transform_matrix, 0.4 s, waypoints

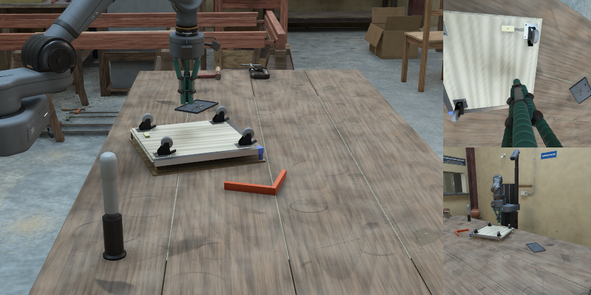R 503 405 138, -2 9 -100, -88 48 6, 9. Base. Camera 574 -1503 649, 2 94 -33, 100 -2 -1
matrix: -0.482 -0.876 -0.024 0.503 -0.874 0.478 0.090 0.405 -0.067 0.065 -0.996 0.138; gripper: 0.009
base: 0.000 0.000 0.000

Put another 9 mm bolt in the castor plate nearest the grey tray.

matrix: -0.023 -1.000 -0.013 0.512 -0.980 0.020 0.197 0.411 -0.197 0.017 -0.980 0.139; gripper: 0.008
